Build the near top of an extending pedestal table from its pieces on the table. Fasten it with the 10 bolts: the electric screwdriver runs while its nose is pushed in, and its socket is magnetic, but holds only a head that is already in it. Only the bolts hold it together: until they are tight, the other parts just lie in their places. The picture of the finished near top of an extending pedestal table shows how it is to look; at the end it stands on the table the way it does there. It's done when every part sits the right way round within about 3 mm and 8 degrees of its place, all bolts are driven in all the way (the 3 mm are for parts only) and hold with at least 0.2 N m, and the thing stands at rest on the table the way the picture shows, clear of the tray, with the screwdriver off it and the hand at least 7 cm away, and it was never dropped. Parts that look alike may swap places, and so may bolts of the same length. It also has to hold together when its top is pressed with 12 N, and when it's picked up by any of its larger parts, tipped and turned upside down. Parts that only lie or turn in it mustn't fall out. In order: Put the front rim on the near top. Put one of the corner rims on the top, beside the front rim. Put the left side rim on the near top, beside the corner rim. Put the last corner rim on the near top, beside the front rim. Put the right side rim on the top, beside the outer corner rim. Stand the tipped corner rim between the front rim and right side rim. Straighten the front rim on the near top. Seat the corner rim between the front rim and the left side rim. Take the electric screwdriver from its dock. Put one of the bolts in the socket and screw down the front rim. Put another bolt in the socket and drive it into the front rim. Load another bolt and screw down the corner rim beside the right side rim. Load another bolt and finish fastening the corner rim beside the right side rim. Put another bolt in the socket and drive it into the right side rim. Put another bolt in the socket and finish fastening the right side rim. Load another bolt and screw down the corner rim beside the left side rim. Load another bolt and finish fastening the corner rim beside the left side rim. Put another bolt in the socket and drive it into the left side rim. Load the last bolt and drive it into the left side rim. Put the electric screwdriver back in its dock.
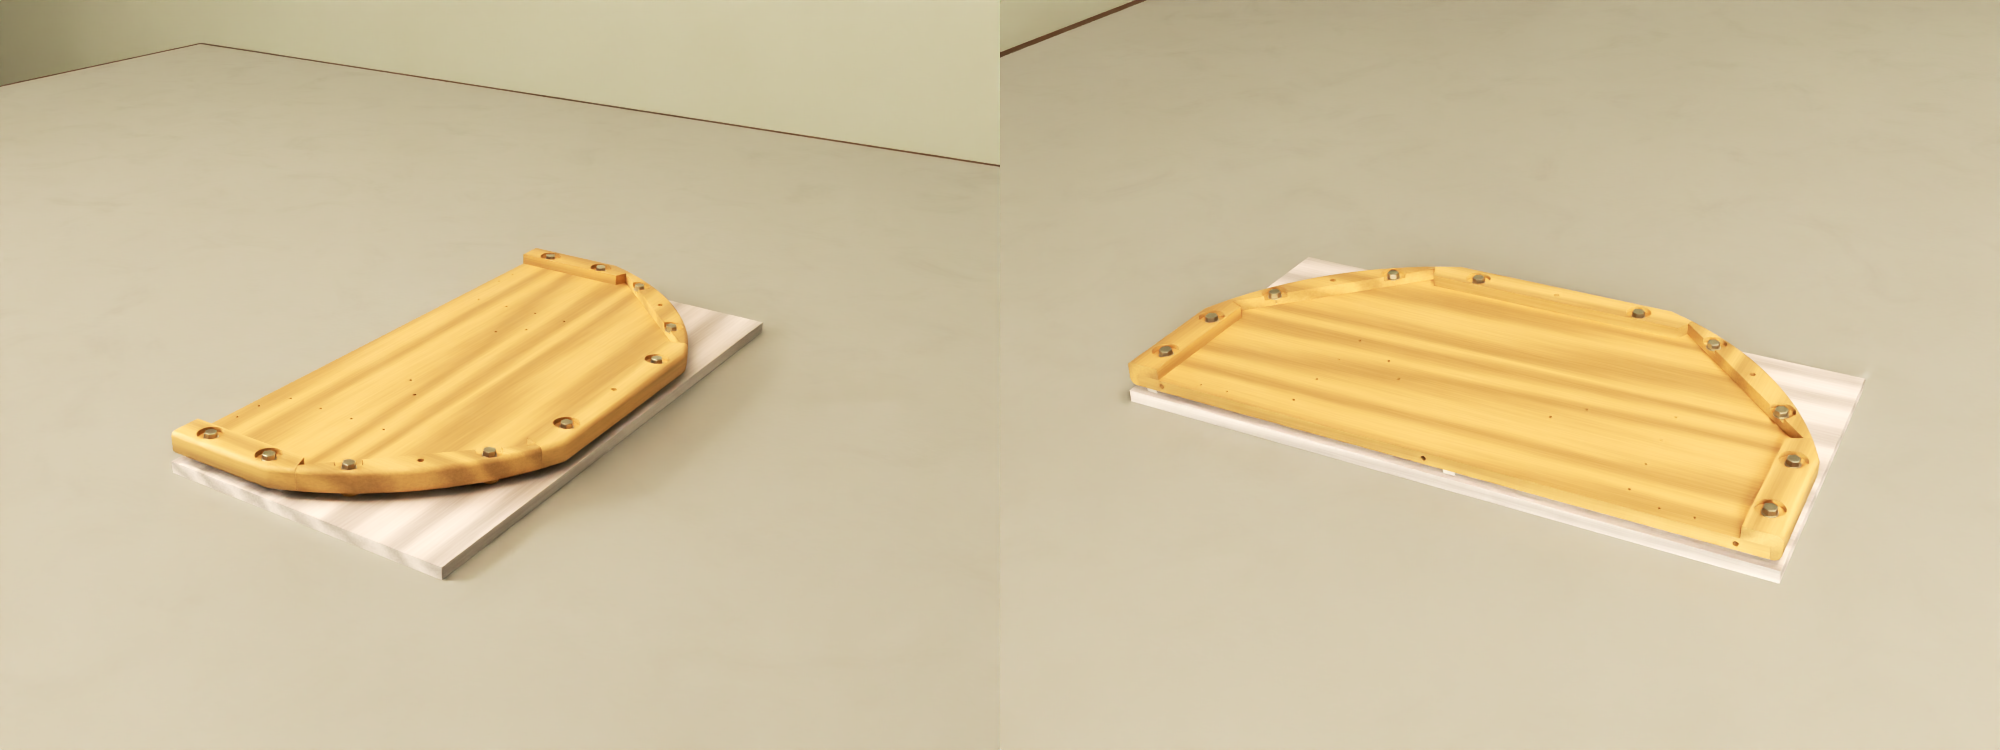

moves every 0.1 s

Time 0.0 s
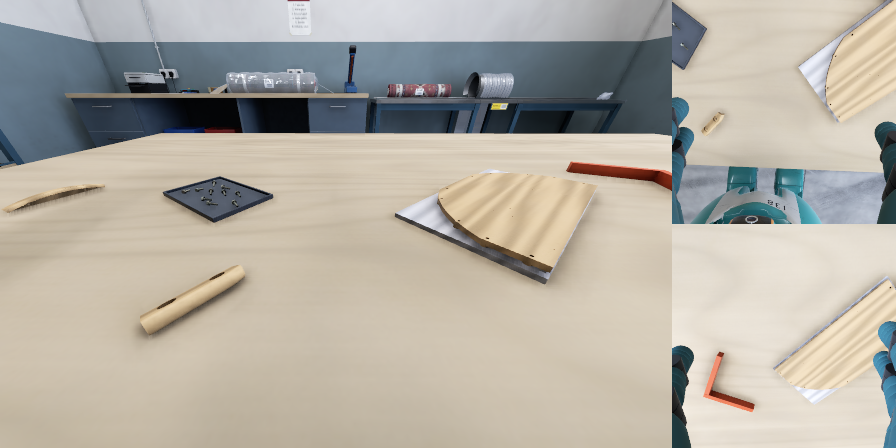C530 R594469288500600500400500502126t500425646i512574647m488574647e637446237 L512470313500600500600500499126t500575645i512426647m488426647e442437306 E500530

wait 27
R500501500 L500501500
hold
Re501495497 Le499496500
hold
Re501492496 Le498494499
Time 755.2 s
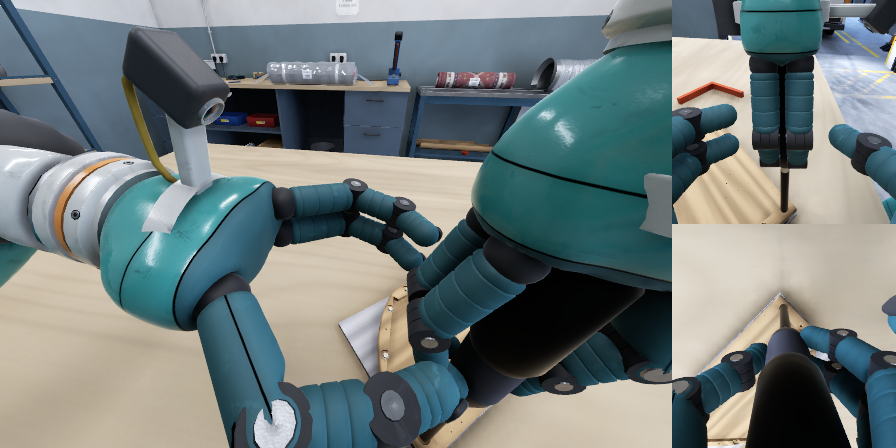C536 R517537260493600495403494522019t500482644i512519646m488517646e596476257 L508525263596517479478500402061t500539638i512461639m488461640e401544228 E512536

Rt500515494m500490496 L526504495498500491500t500499499i500502498m500502498
L523504495498499492500t500496494i500505493m500505493
Rt500514495i500486495m500491497 L519504496498499493500t500495493m500506492
R500501500 L514503497499500495500t500491493i500504494
L509502498500500497500t500498497i500504497m500504497
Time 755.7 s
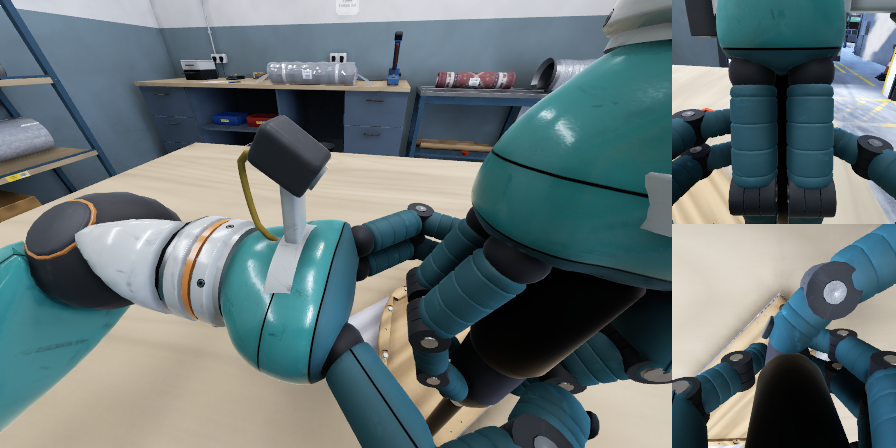C536 R517537260493600495403494522019t500482645i512519646m488518646e596476257 L519527260598502479479500402049t500533631i512467632m488468632e411548223 E512536

L505501498500500498500i500505498m500504499
Lt500501499
Rt500513495 Lt500499500
Ri500487495 Lt500497500i500503500m500503500
Lt500497500i500505500m500505500
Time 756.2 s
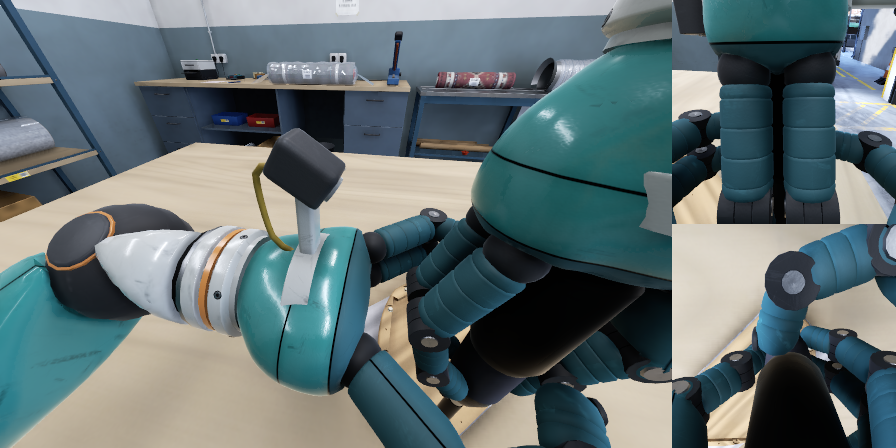C536 R517537260493600495403494522019t500482645i512519646m488518646e596476257 L520527260598500479479500402043t500532630i512472630m488472631e412549222 E512536

Lt500496500m500505500
Rm500492497 Lt500494500i500505500m500505500
Li500505500m500505500
Lt500496500i500505500m500505500
Lt500499500i500499500m500505500
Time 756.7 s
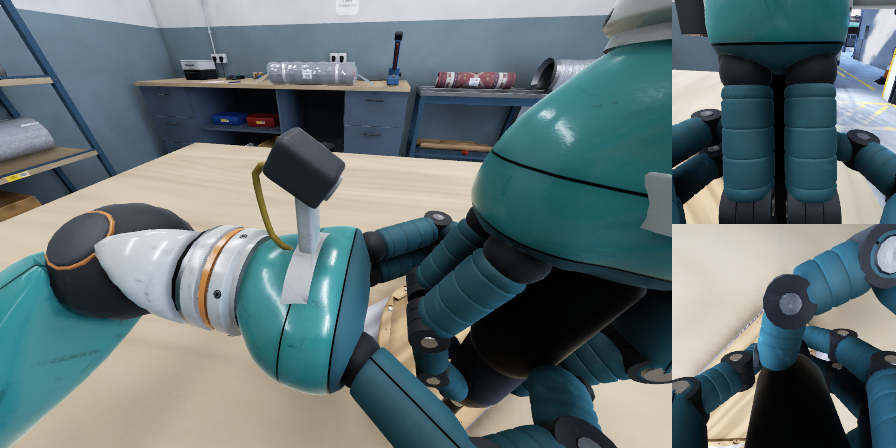C536 R517537260493600495403495522019t500482645i512520646m488518646e596476257 L520527260598500479479500402031t500526630i512478631m488479631e412549223 E512536

Lt500499498i500502499m500501499
Lt500496497i500504498m500503498
Lt500492496i500508497m500506497
Lm500507497
Lt500491497i500509497m500508497
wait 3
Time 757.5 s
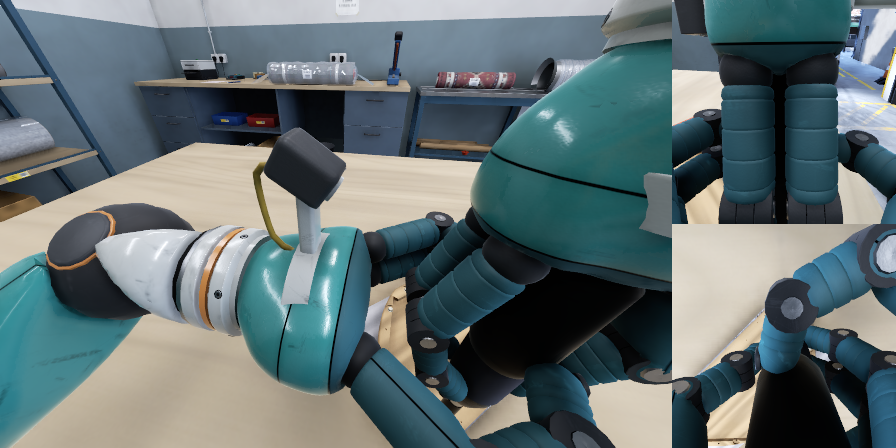C536 R517537260493600495403495522020t500482645i512520646m488518646e595476257 L520527260598500478478500402028t500525629i512479630m488480630e412549223 E512536

Ri500487496
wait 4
L499500500
R501502501 L499501500
R501503500 L499502500
R501504500 L499502500
R500504500 L499502500
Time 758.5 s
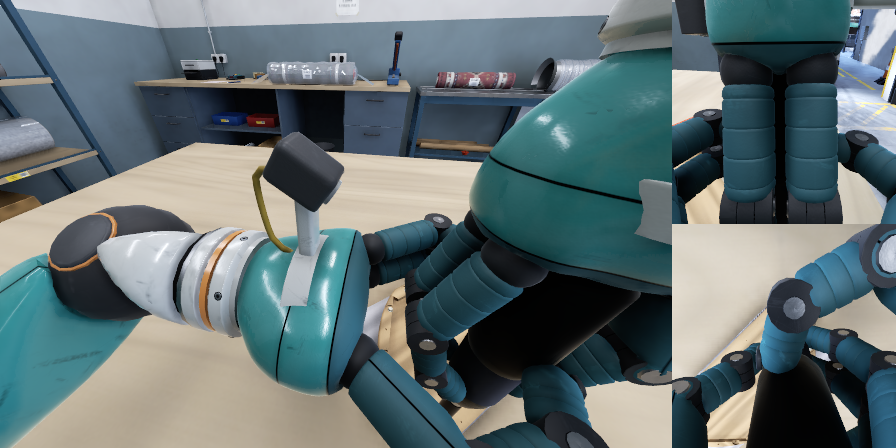C536 R517537260493600495403495522020t500482645i512520646m488518646e595476257 L520527260598500478478500402028t500525629i512479630m488480630e412549222 E512536

R501504500 L499502500
hold
L500501501
hold
R502503500 L499502501
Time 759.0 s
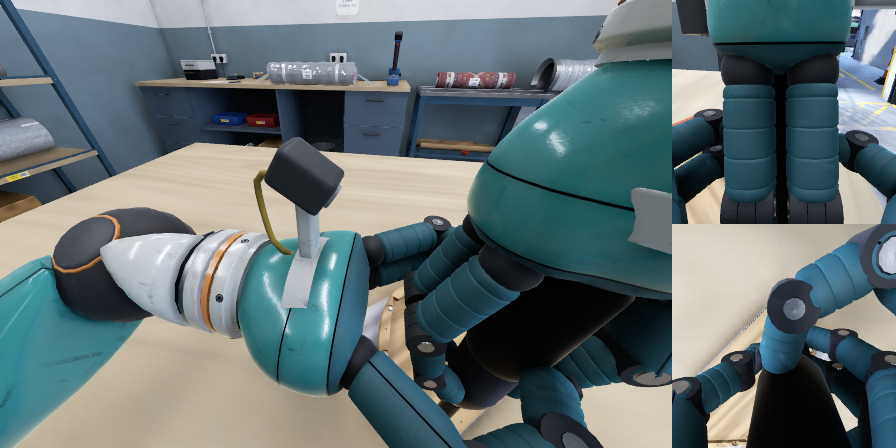C536 R517538260493600495403495522020t500482645i512520646m488518646e595477257 L520528260598500478478500402028t500525629i512479630m488481630e412549222 E512536

hold
R501503500
R501503500 L500501500
R501503501 L500502500
hold
